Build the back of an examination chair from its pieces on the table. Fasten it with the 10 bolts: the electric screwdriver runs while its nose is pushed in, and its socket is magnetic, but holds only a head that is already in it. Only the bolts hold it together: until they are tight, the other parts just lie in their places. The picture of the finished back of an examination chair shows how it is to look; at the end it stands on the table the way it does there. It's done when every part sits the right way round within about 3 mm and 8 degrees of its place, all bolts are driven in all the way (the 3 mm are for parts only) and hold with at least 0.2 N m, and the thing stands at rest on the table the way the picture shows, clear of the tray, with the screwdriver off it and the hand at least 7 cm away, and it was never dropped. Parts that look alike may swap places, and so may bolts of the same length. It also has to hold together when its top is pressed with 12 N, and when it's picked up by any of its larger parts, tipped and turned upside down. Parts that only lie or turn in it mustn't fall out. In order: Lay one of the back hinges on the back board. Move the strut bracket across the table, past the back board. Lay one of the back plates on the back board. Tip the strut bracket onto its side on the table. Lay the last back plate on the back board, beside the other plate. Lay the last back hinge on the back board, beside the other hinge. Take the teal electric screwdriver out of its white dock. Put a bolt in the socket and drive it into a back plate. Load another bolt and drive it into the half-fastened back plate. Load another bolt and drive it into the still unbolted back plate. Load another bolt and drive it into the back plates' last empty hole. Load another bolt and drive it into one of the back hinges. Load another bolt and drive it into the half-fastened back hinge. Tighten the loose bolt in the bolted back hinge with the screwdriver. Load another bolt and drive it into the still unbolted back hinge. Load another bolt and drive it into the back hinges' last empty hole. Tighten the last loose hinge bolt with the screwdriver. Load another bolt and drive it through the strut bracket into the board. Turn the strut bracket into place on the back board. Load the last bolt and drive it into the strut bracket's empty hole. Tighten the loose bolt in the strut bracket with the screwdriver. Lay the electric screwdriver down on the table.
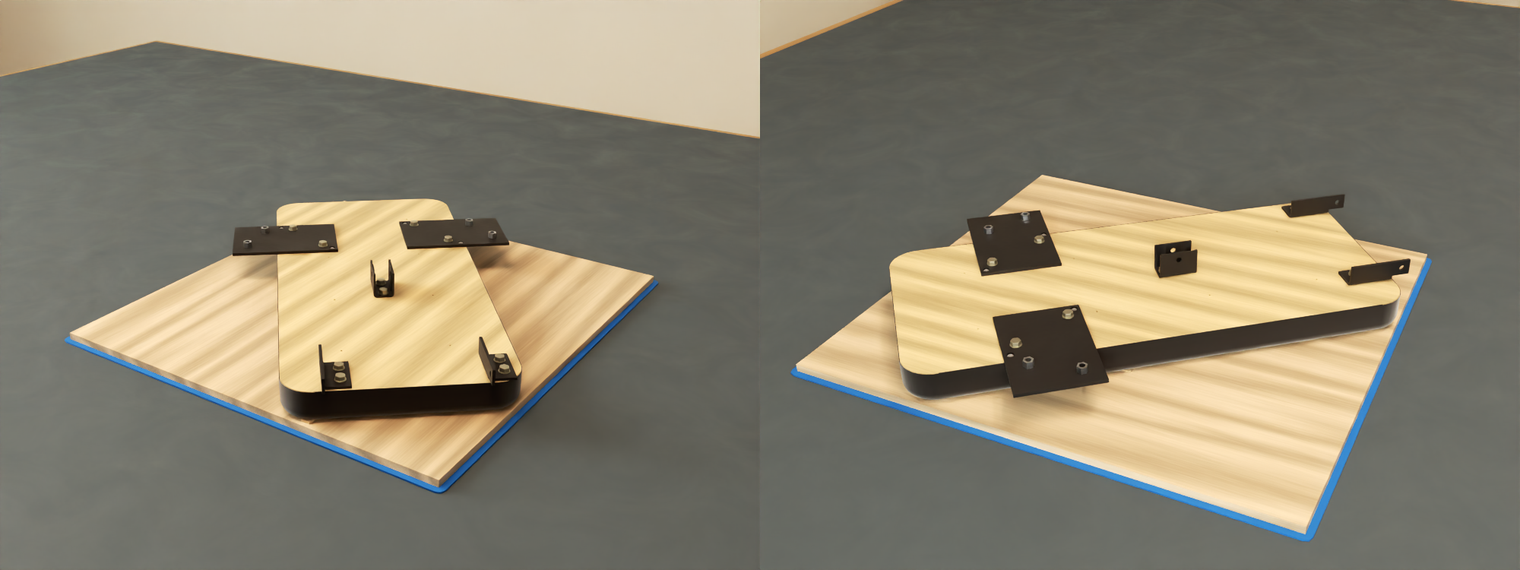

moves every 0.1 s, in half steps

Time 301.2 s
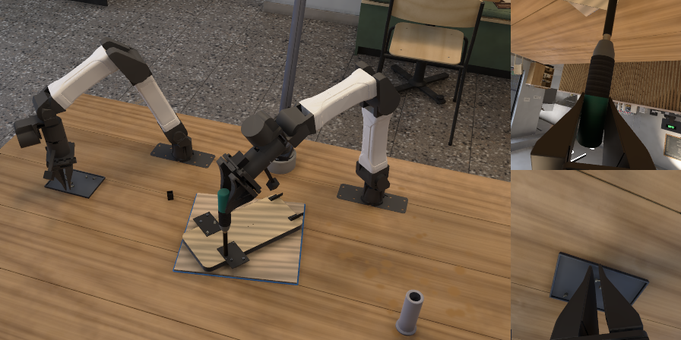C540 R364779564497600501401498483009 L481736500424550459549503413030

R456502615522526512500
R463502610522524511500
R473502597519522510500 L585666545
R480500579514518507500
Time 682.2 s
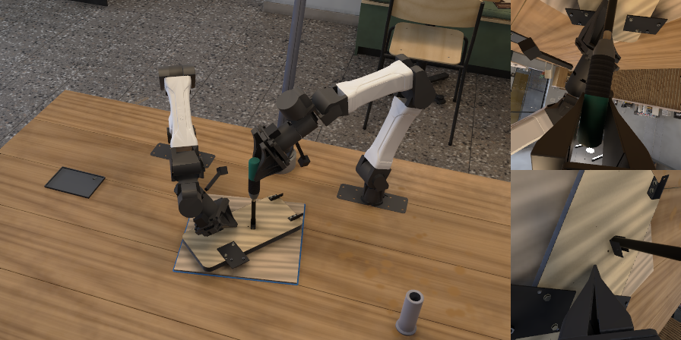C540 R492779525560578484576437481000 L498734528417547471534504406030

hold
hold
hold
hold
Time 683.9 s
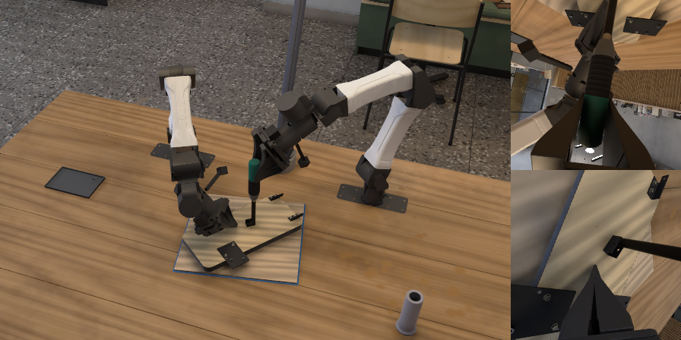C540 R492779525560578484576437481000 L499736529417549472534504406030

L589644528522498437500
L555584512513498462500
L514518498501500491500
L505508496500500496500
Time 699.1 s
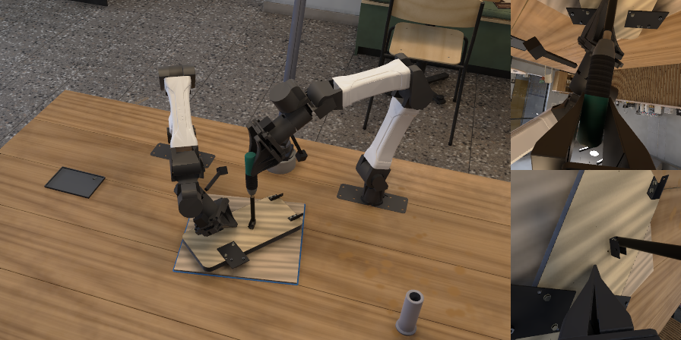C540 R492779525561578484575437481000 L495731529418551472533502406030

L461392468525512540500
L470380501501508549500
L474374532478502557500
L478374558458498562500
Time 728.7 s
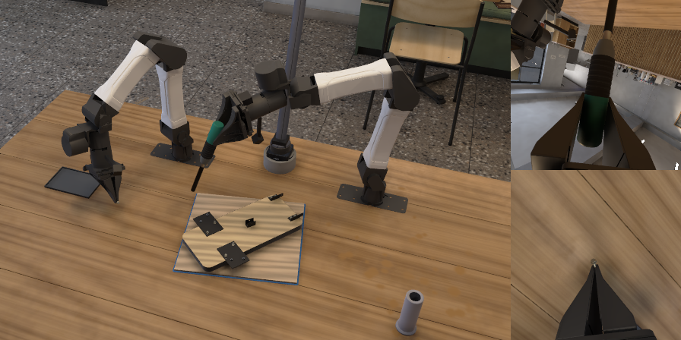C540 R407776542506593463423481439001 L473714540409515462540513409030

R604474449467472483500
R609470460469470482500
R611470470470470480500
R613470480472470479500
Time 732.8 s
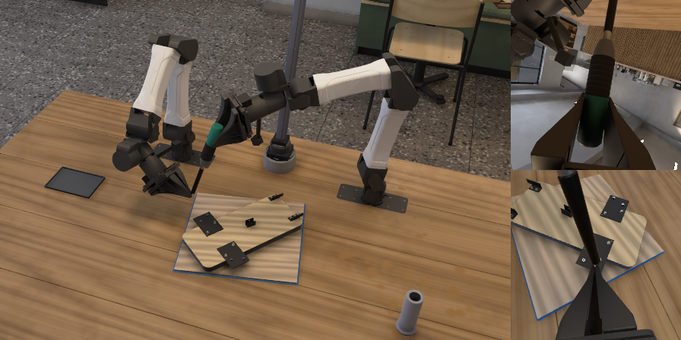C540 R459763537561561449454475415001 L473715539409516461541513410030

R510476498491494493500 L491506493500500500500
L493508492499500498500
L493508492
hold
hold
hold
L493508492499498498500
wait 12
R509476496492496490500 L491506495500498500500
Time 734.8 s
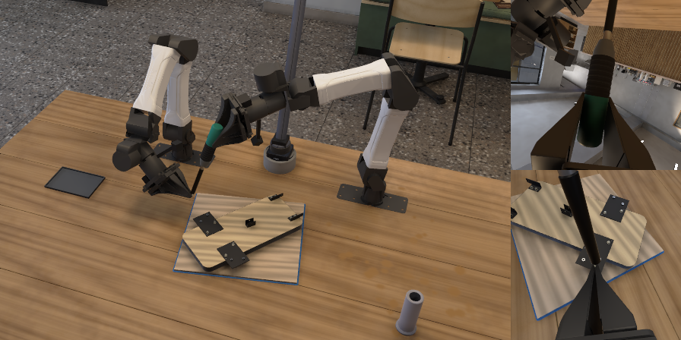C540 R459763537561561449454475415001 L473715539409517462540513409030

R509480494498500490500 L490500496499500503500
R507484495502502488500 L488496496
R507486495501500491500 L488490496500500504500
R507488497498498494500 L488484496499500507500
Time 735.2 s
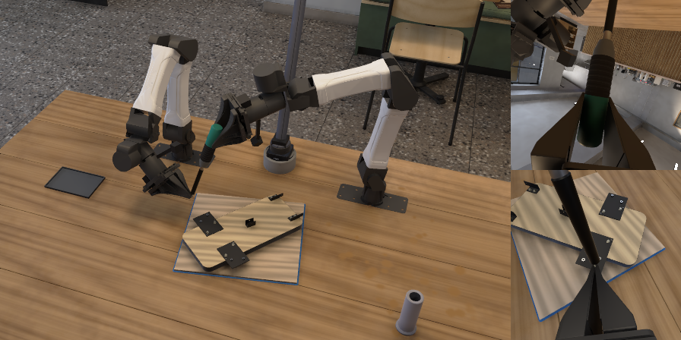C540 R459763536561561450451479415001 L472715539409517462540513409030

R506488498498498496500 L487480499499500509500
R507488497496498495500 L487484499
R511478495493496492500 L490498497501500502500
R514472497492494490500 L491510499501500497500
R514472497 L492512501
hold
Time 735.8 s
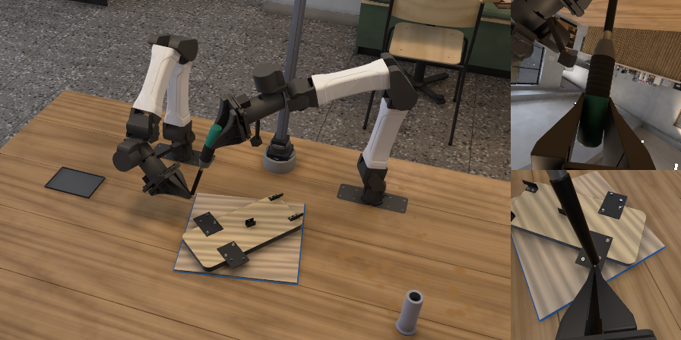C540 R459764536560562450450479416001 L472716539409517462540513409030

R512472497490494491500
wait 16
R512474497494496490500 L491506499500500500500
R511480495498500490500 L490500497499500503500
R509484496499500492500 L488494496500500504500
R507486497498498494500 L487490499500500506500
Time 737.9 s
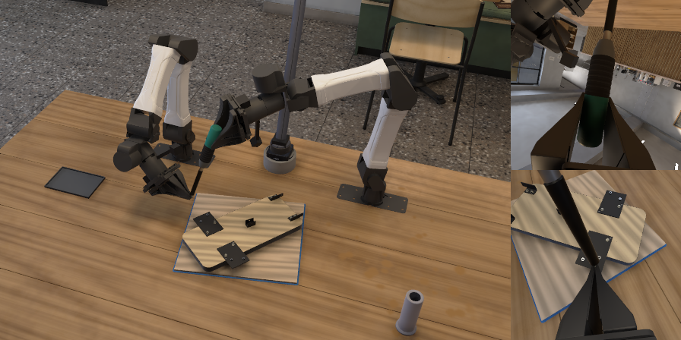C540 R459764536560563450448482416001 L472716539409517462540512409030

R508488499 L487484499499500509500
R508488499498498494500 L487480499
R510484498495496493500 L488492498500500506500
R512474497492494490500 L491510499502500499500
R512472497489494489500 L491516499501500497500
hold
L493516499
hold
hold
hold
L493516499
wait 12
R512474497492494490500 L493512499
R507478497494498491500 L490506497501500502500
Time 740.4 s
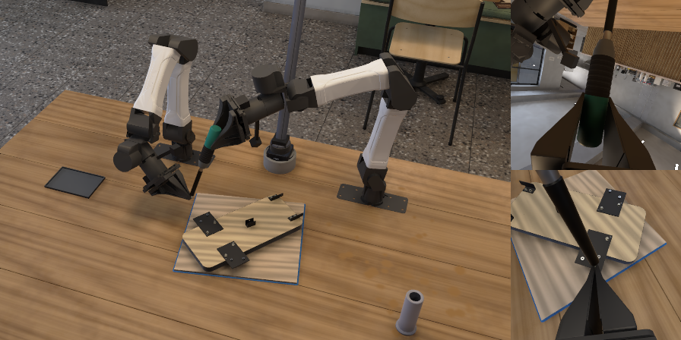C540 R459764536559563450448483416001 L472716539409517462540512409030

R505482496495500493500 L490500497500500504500
R505486496496498495500 L488494498
R506488498497498497500 L487490499500500506500
R506490498 L486482497499500509500
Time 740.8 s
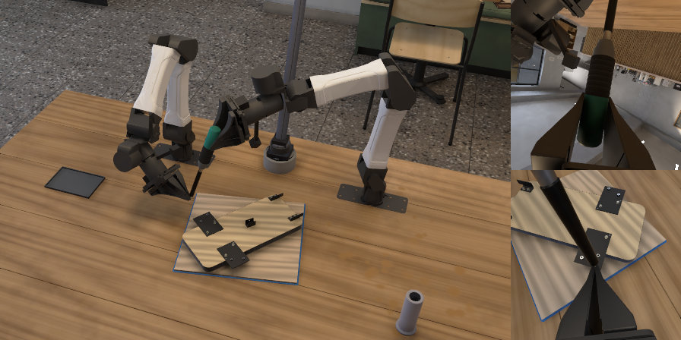C540 R458765536558564450447483417001 L471717539409517462541512409030

R507486497 L488486498499500507500
R509476496493496492500 L489504500500500500500
R512472497489494489500 L493514499501500497500
R512472497 L493516499
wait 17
R509474496492496490500 L491512499
R507478497493498492500 L489504500501500502500
R507482497495498493500 L488498498500500504500
R507484497496498495500 L488492496
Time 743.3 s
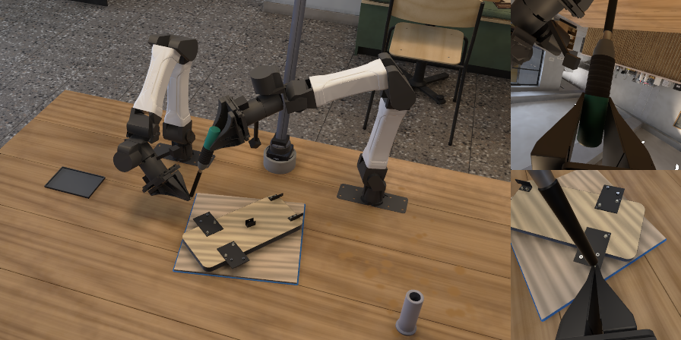C540 R458765536558565450446484417001 L471717539409517462540512409030

R506488498 L487488499499500507500
R506488498497498497500 L485480500500500511500
R507484497496496495500 L488486496499500509500
R509474496493494492500 L490504502501500502500
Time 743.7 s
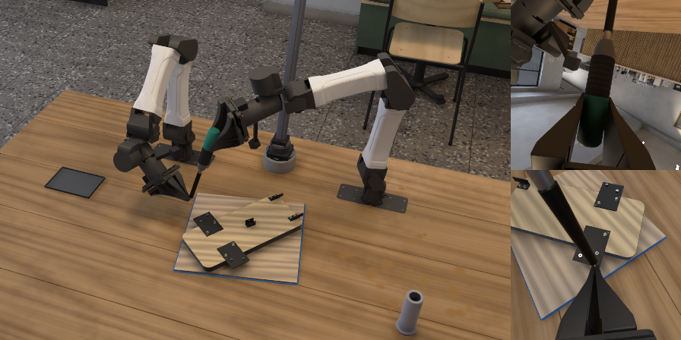C540 R458766536557566450446484417001 L471718539409518462541512409030

R511470495489494489500 L492512501501500497500
R512468493
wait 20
R512472493490494491500 L493508499500500500500
R510478494493496492500 L490500497499500503500
R509484494498498494500 L488490498500500506500
R507488497500500496500 L488480498499500509500
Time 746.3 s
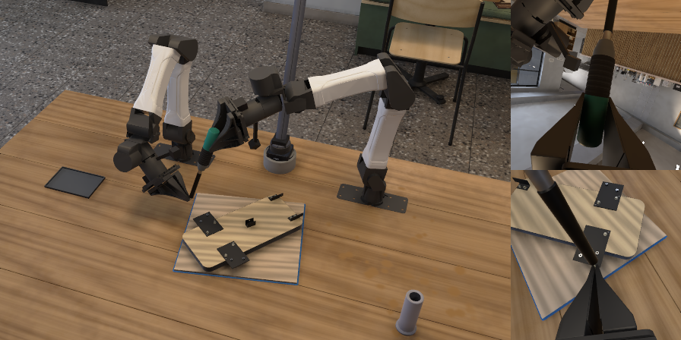C540 R458766536557566451445486418001 L471718539409518462541512409030

R507490497 L487478499500500511500
R507484497496498495500 L488488498500500506500
R511478495493496492500 L489500500501500502500
R513472495490494491500 L492510501501500497500
R517462495487492488500 L496532500501500491500
R524444495481488484500 L503570503503502475500
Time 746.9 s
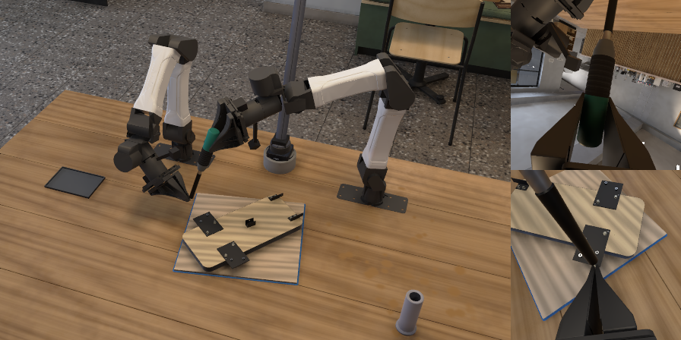C540 R458766536557566451445486418001 L470718539409518462540512409030

R529430492475484480500 L510598504503502466500
R527428491476480478500 L517592504502506467500
R526428489478474477500 L520586501498514468500
R525432488485466478500 L519586503493526468500
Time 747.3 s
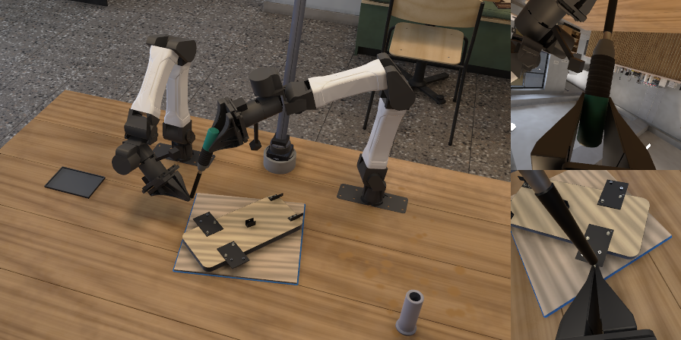C540 R458766536560567456450488414001 L471718539407519467535509407030

R523438488489460479500 L520588501492534469500
R526442489494456481500 L520586501492538469500
R527446491499458481500 L517588500492538469500
R527448493502460480500 L514592498493536468500
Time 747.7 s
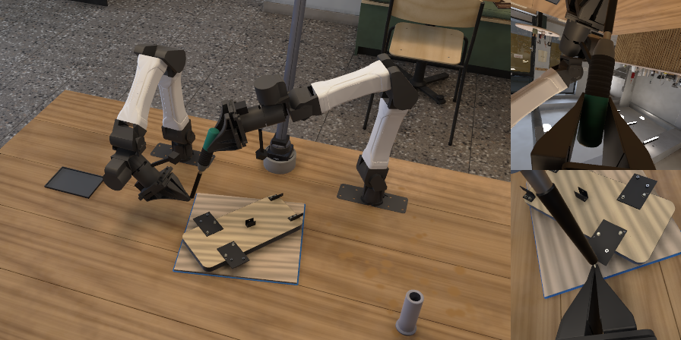C540 R458767536566572479474496404001 L471718540402517489511499401030

R528448495505466476500 L512594497495534465500
R530448494503476475500 L509594496499524466500
R526452496502486478500 L509576494501514471500
R517468500500494485500 L503526497498506490500
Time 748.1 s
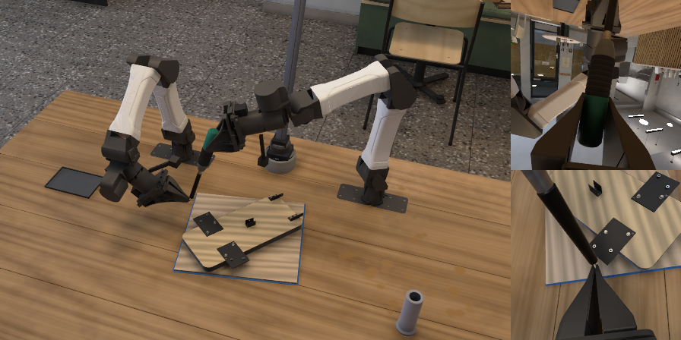C540 R458767536567574492489500401001 L471718540402517503495492400030

R511480500501498491500 L497488497497502503500
R511482500501498491500 L496486495497500503500
R511482500 L497486497
L495486498497502503500
hold
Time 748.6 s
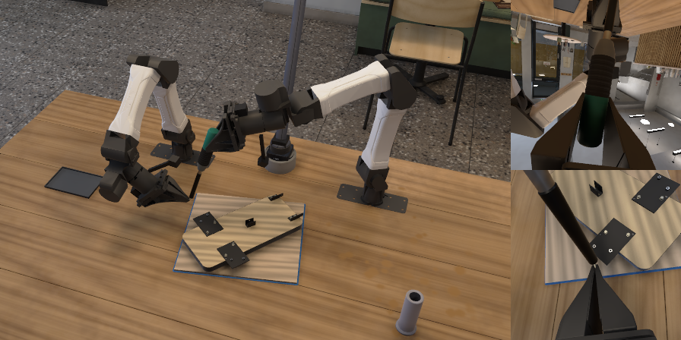C540 R458767536567574493490499401001 L471718539402517503495491400030

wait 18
R512484502
R511486500501500493500 L494484496496500506500
R509488501500500496500 L492480497497500508500
R509490501 L491474495496500510500
R509492501501498497500 L491470495496500512500
R512490502500500496500 L492478497497500508500
R513484501501500493500 L492490497498500505500
R517480500501500491500 L494502496498500501500
R520474501499500487500 L496520495500500496500
R528458499498500479500 L502556495506498483500
R534444499496502474500 L509590496509496470500
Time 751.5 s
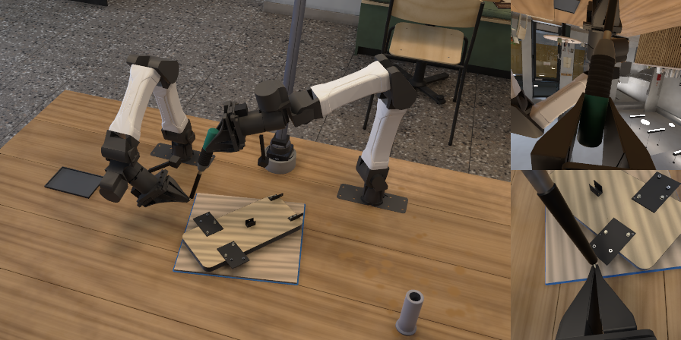C540 R458767536567574493490500401001 L471718539402518503495492400030

R533438497492508471500 L514590498511492469500
R529434497487514469500 L516584498512486471500
R527432498481524469500 L516584498515476472500
R524430496476532469500 L517586500517466474500
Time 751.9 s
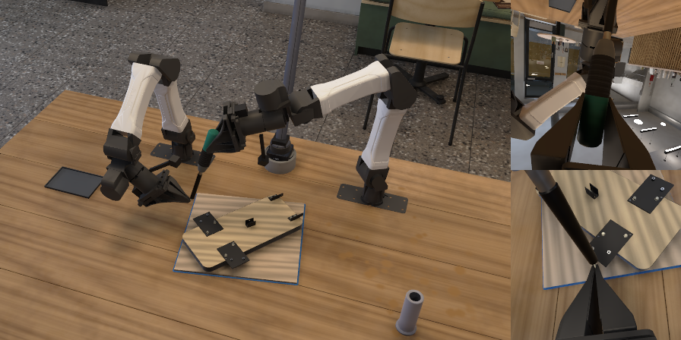C540 R458767535567573485482497402001 L471718539402518497502495400030

R526428496474534467500 L518588501518460471500
R528428495469532467500 L518590501518458471500
R529426497467528468500 L516594502518458469500
R532426498466524469500 L514594503518462469500
